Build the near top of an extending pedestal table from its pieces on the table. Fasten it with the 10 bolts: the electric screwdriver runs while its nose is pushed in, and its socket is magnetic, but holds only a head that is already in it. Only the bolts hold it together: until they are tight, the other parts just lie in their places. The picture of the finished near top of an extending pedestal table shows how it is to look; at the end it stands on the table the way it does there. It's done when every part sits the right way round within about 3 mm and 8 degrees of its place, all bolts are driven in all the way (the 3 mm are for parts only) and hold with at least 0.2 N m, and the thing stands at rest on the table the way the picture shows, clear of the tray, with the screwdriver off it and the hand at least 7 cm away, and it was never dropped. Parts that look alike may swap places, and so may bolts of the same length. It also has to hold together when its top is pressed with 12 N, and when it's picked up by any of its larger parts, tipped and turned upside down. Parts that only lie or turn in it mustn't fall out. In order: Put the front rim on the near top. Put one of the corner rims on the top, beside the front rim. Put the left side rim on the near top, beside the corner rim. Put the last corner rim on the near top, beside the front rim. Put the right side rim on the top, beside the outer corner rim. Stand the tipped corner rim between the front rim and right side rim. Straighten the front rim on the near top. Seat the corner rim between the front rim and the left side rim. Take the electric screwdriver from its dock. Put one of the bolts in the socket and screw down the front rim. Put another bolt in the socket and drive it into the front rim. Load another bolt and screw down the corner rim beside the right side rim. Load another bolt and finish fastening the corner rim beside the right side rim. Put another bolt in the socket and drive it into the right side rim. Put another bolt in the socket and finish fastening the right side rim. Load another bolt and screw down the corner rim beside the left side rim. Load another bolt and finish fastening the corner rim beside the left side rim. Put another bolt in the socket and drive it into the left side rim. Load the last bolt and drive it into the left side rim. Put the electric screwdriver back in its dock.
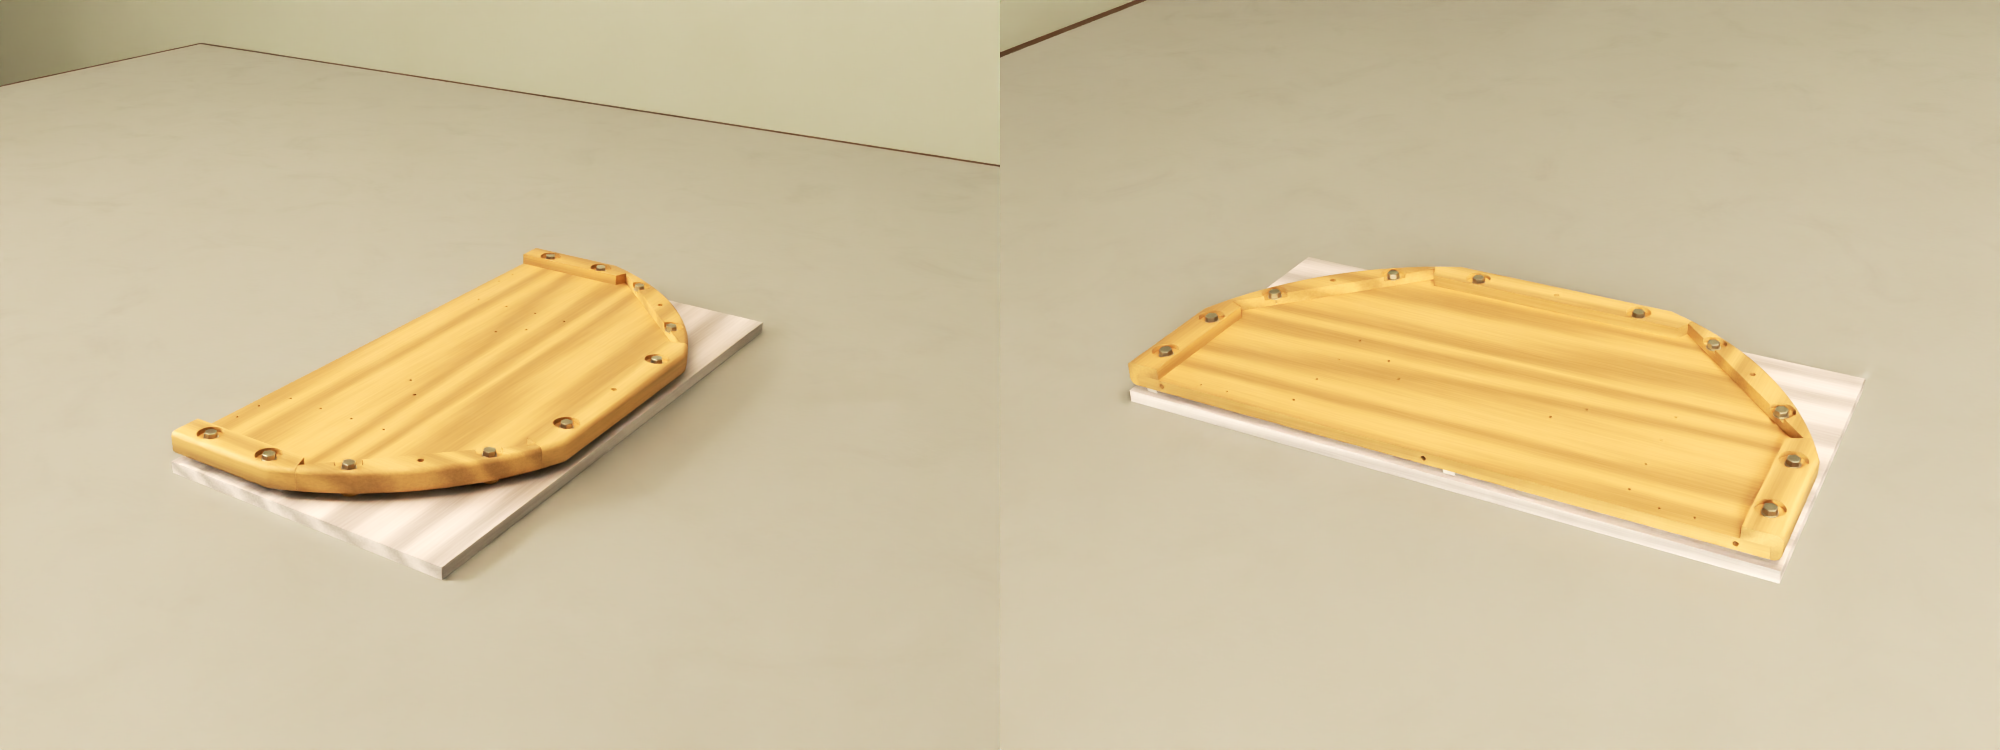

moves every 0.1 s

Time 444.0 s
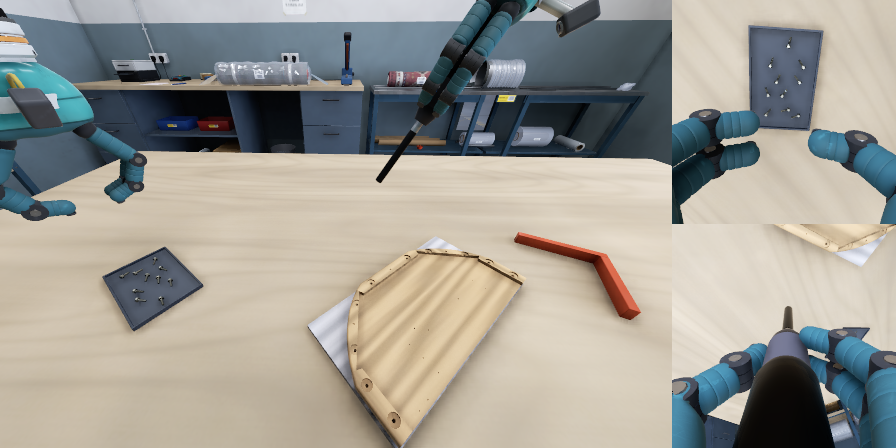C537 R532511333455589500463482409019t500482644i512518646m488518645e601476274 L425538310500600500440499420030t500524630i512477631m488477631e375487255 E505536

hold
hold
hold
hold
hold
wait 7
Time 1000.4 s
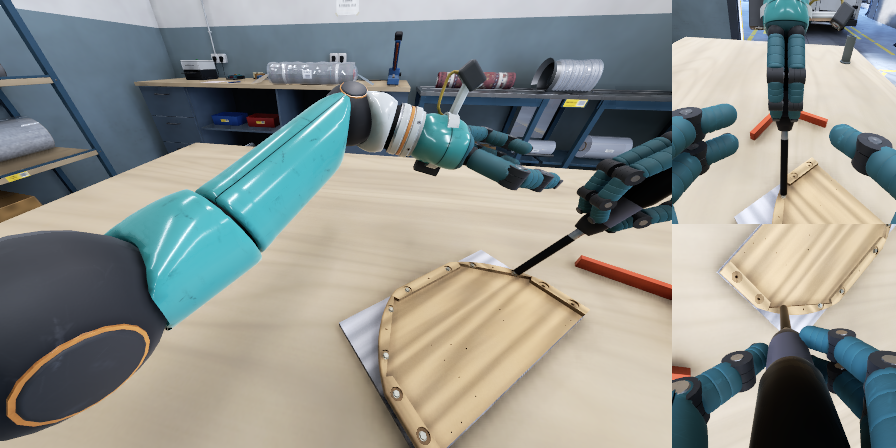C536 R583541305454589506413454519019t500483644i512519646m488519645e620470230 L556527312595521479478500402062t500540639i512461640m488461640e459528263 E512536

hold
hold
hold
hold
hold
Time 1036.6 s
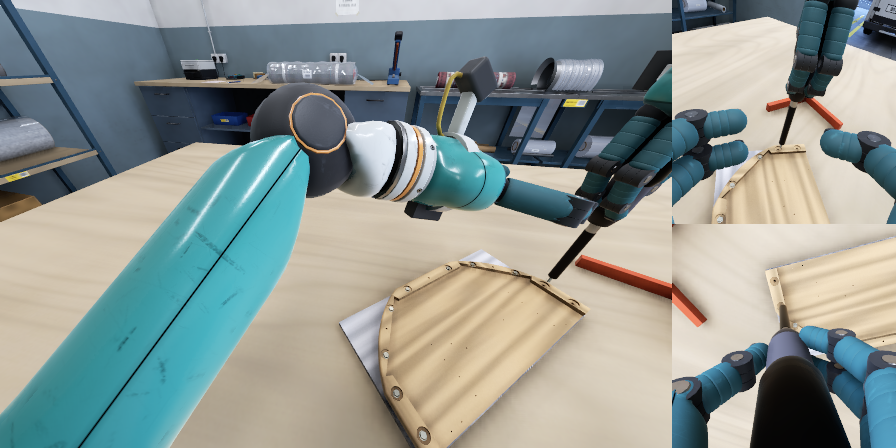C536 R574532300500600500405500470019t500483645i512519646m488518645e614457239 L547527297593527524527490404049t500533632i512467634m488467634e448546234 E512536

L527483484514496501500t500505506i500493508m500493508e510498496
L523492492508498501500t500506507i500495505m500495505e506497505
L517499499i500496505e503497510
L511501501t500503503
L505501501500500500500
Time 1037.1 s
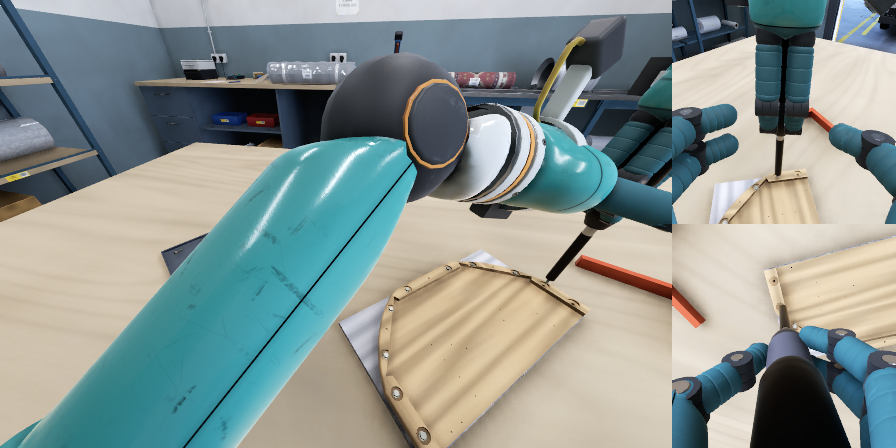C536 R574533300500600500405500470019t500483645i512519646m488518645e613458239 L557524294592525529530500405062t500540639i512461640m488461640e452545235 E512536

hold
hold
hold
hold
hold
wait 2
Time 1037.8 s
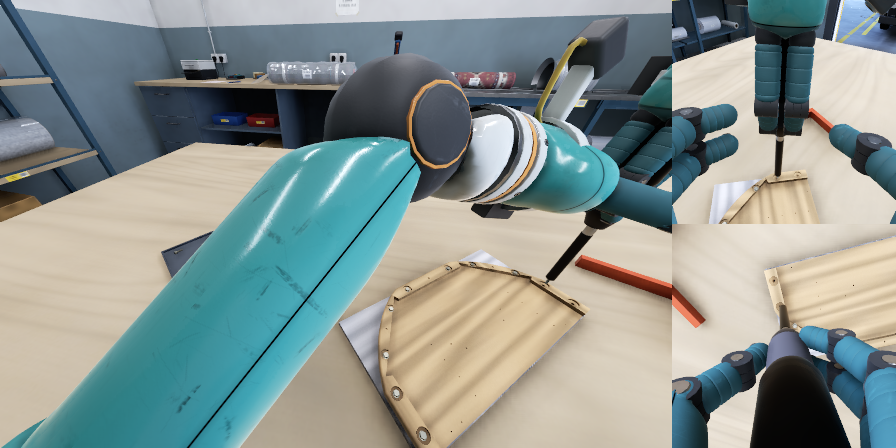C536 R574533300500600500405500470019t500483645i512519646m488518645e613458239 L557524294592525529530500405062t500540639i512461640m488461640e452545235 E512536

hold
hold
hold
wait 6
Ri500472487
hold
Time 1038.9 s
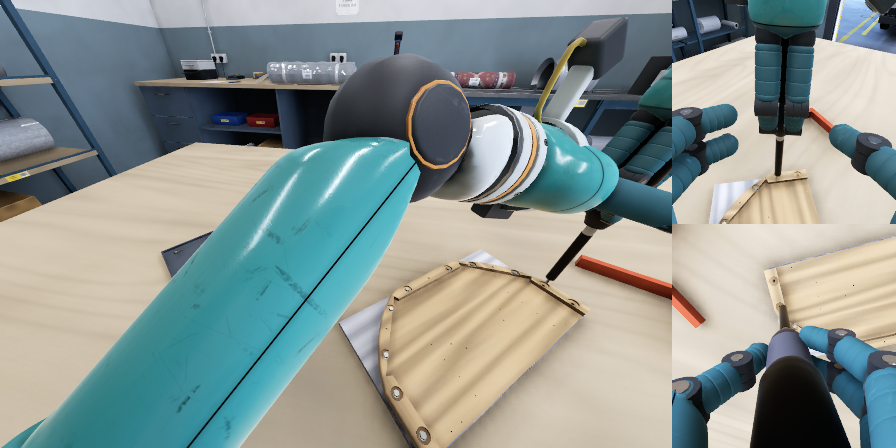C536 R574533300500600500405500470019t500483645i512519646m488518645e613458239 L557524294592525529530500405062t500540639i512461640m488461640e452545235 E512536

hold
hold
hold
hold
hold
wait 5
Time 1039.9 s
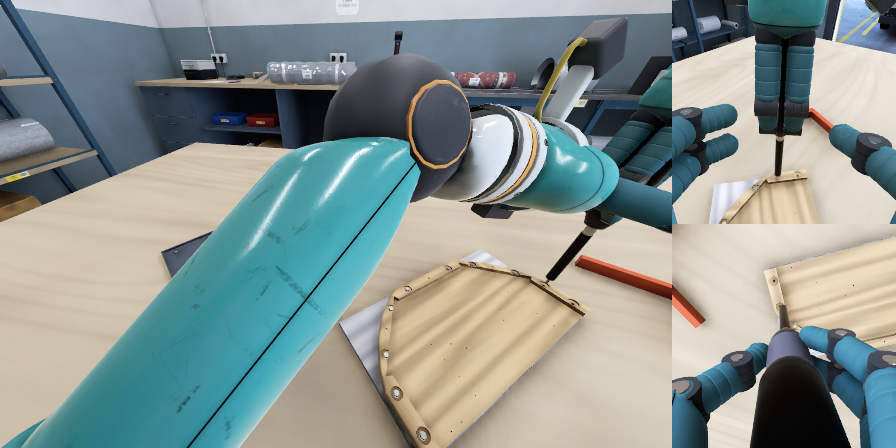C536 R574533300500600500405500470019t500483645i512519646m488518645e613458239 L557524294592525529530500405062t500540639i512461640m488461640e452545235 E512536

hold
hold
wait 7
R501499500
R501500501
R501501501
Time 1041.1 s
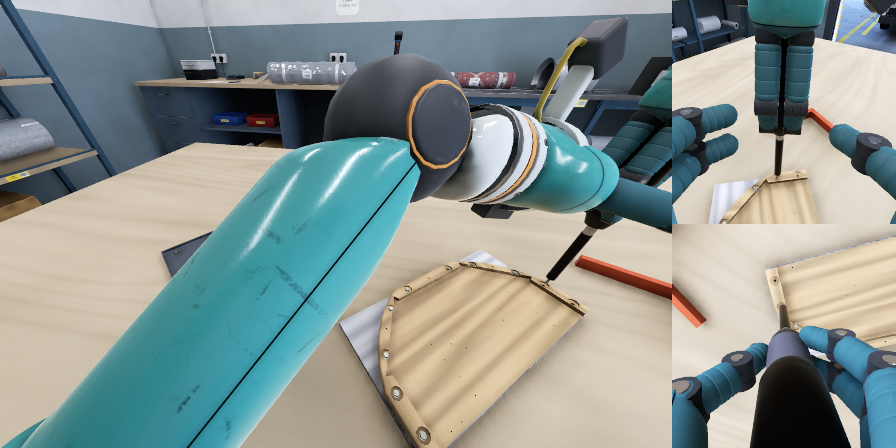C536 R574533300500600500405500470019t500483645i512519646m488518645e613458239 L557524294592525529530500405062t500540639i512461640m488461640e452545235 E512536

R500502501
R501502501
R501502501
hold
hold
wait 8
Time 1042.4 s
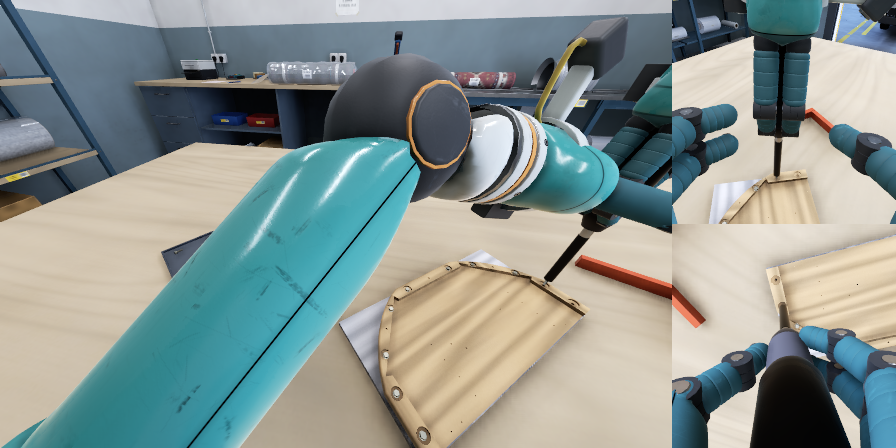C536 R574534301500600500405500470019t500483645i512519646m488518645e613458239 L557524294592525529530500405062t500540639i512461640m488461640e452545235 E512536

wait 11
R500500500
hold
R501501500
hold
R500500500
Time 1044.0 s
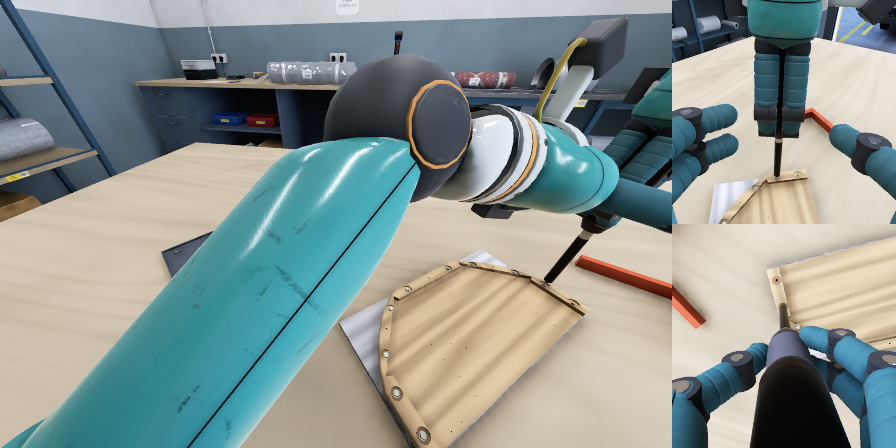C536 R575535301500600500405500470019t500483645i512519646m488518645e613459239 L557524294592525529530500405062t500540639i512461640m488461640e452545235 E512536

hold
hold
R500499500
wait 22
R500500500
hold
R499500499
R499501499
R499501500
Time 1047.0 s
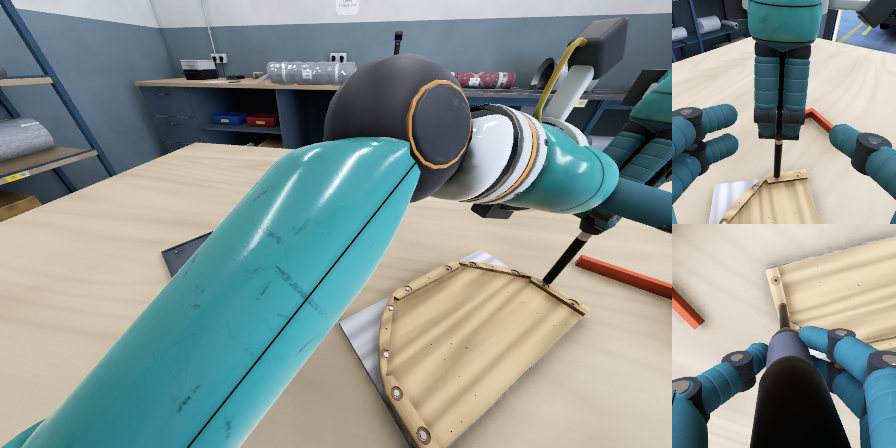C536 R574536301500600500405500470019t500483645i512519646m488518645e613459239 L557524294592525529530500405062t500540639i512461640m488461640e452545235 E512536

R499501500
hold
R500500500
hold
hold
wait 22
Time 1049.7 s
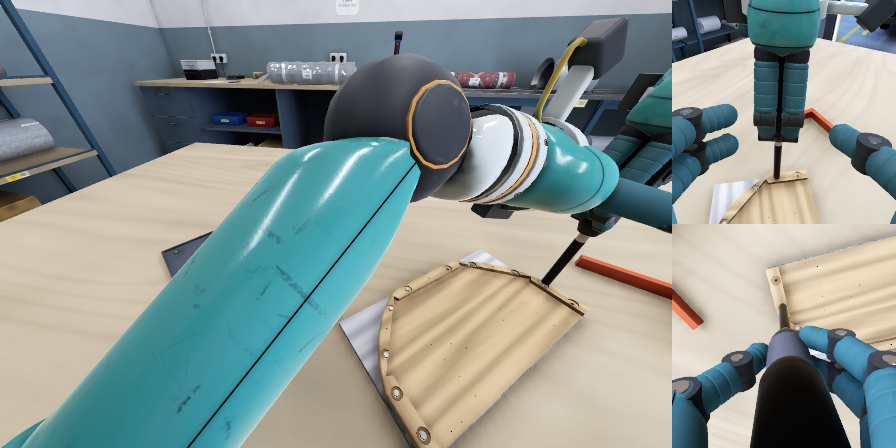C536 R574536301500600500405500470019t500483645i512519646m488518645e613459240 L557524294592525529530500405062t500540639i512461640m488461640e452545235 E512536

R499500500t500527486i500475489m500482493 L501501500
Rt500523489i500478491m500485495 L505501503501500498500
R500500500t500520491i500480492m500487496 L511501505502500496500m500501500
R500500500t500518492i500482493m500489496 L518501507502500494500
R500501500t500517493i500483494m500490497 L524502509502500492500t500499500i500501500
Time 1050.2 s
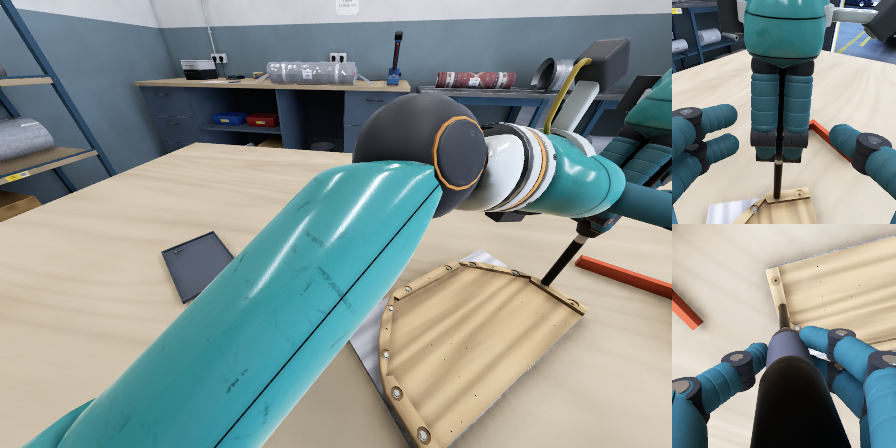C536 R574537301500600500405500470019t500482645i512519647m488519646e613460240 L562524296594519530530500405062t500540639i512461640m488461640e454544236 E512536

Rt500516494i500484494m500491497 L526502510503500491500t500500499i500501499m500501499
Rt500515494i500483494 L525503510503500491500t500497496i500505493m500505493
R500501500i500484494m500492497 L521502509502500492500t500496493
Rt500515494 L517501506502500494500t500491492i500504493m500504493
Rt500514494 L512501504502500496500t500492494i500504496m500504496
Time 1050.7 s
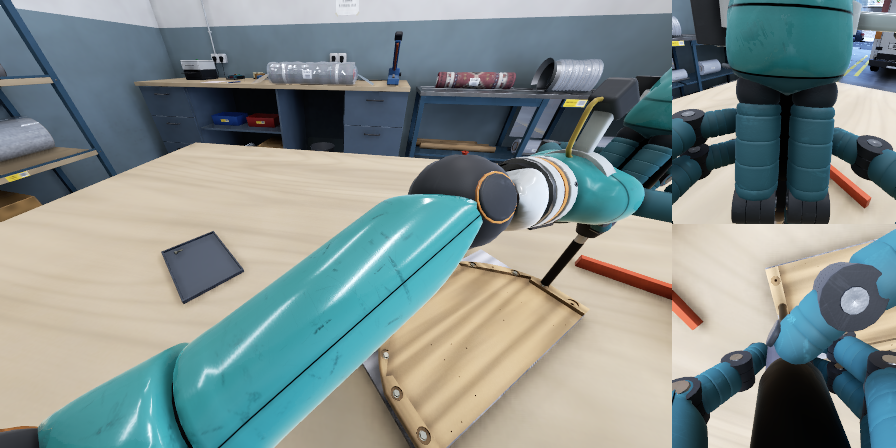C536 R574537301500600500405500470020t500482645i512519647m488519646e613460240 L575525301595503530530500405049t500533631i512467632m488467632e458540243 E512536

Rm500492498 L508502502501499497500i500505498m500505498
Rt500514495i500485495m500493498 L504501501t500502499
Lt500502500
Lt500501501
Lt500498501i500505500m500505500
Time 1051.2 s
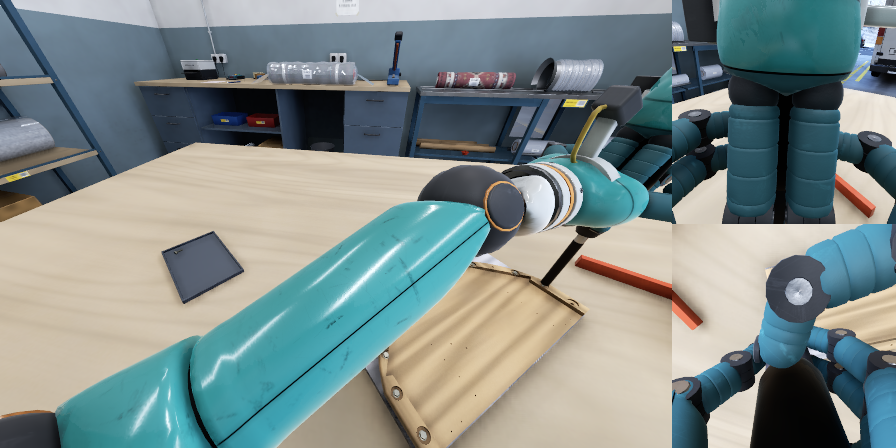C536 R574537301500600500405500470020t500482645i512519647m488519646e613460240 L577526301595501530530500405043t500532630i512471631m488471631e459539244 E512536

Lt500495500
L500500500t500494500i500505500m500505500
Lt500495500i500505500m500505500
Lt500496500i500505500m500505500
Li500501500m500500499
Lt500500499
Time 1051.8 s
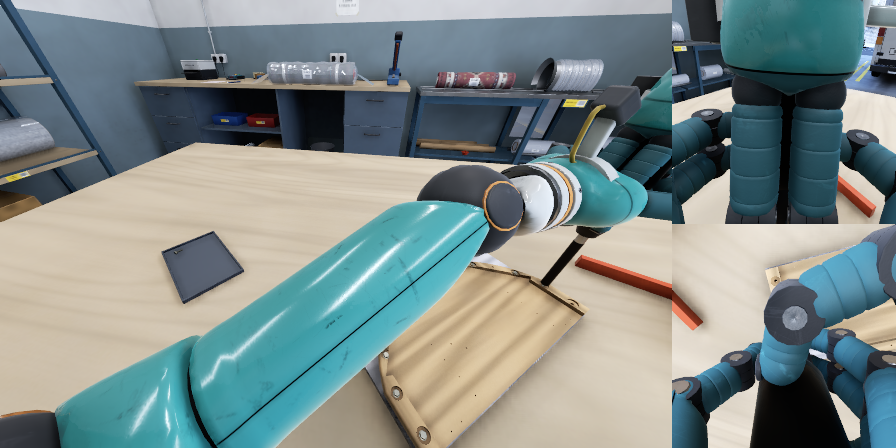C536 R574537301500600500405500470020t500482645i512519647m488519646e613460240 L576526301595501531531500405031t500525630i512478631m488477631e459539244 E512536

Lt500499498i500504498m500504498
Lt500495497i500507497m500508498
Lt500492497i500509496m500510497
Lt500493497m500508497
Lt500492497i500509497m500509497
hold
hold
hold
Lm500508497
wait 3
L499501499
R501503501 L499502499
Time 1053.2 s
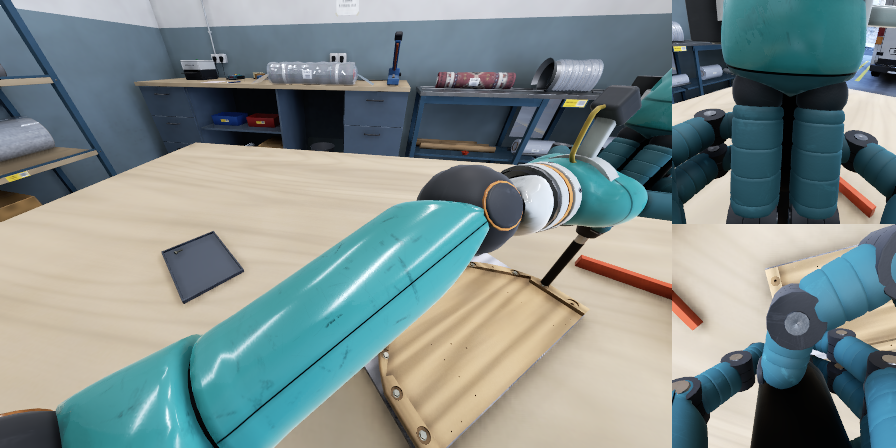C536 R574537301500600500405500470020t500482645i512519647m488519646e613460240 L576526301595501530530500405028t500524629i512479631m488479631e459539245 E512536

L499503500
R501503501 L499503500
R501503501 L499503500
R501503501 L500504500500500500500
R501503500
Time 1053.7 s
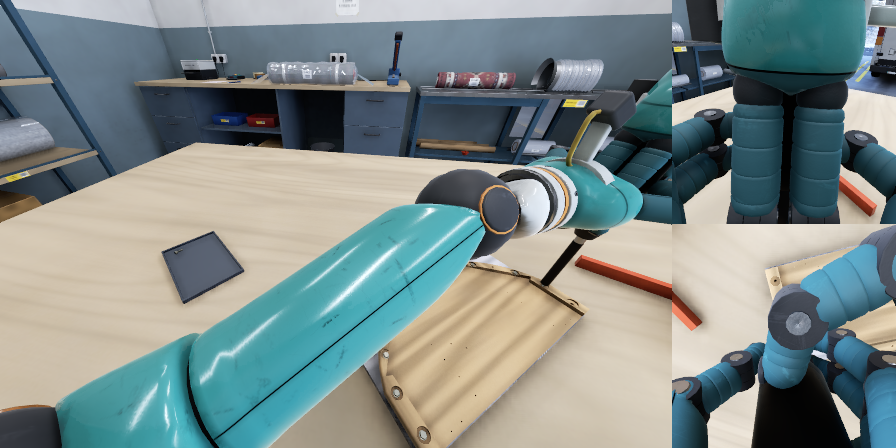C536 R574537301501600500405501470020t500482645i512519647m488519646e613460240 L576526302595501530530500405028t500524629i512479631m488479631e458539245 E512536

hold
L499503499
R501502501
L500503500
hold
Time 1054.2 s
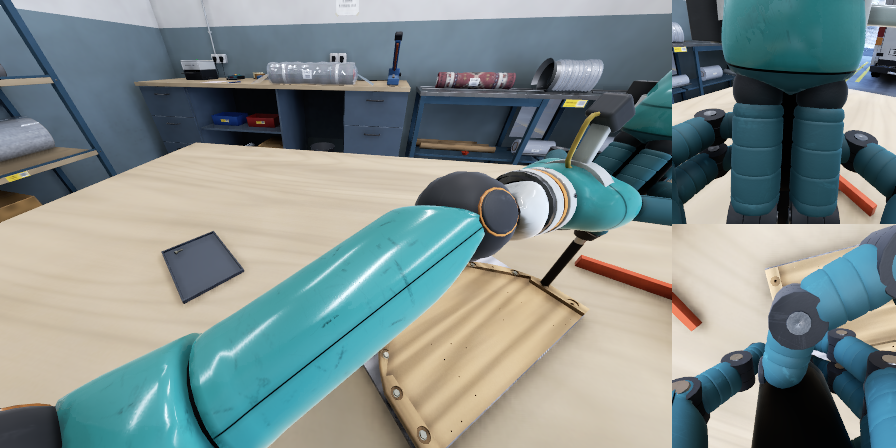C536 R574538301501600500405501470020t500482645i512519647m488519646e613460240 L576527302595500530530500405028t500524629i512479631m488479631e458539245 E512536

hold
R501502500
L499503500
hold
R501502501
